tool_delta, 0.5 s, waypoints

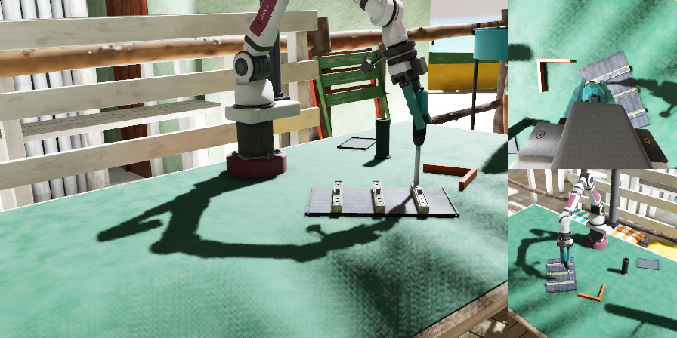R 355 220 1137, 31 94 -10, -61 12 -79, 27. Camera 396, -1 26 96, 100 5 0

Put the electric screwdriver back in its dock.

R520541515523487510474
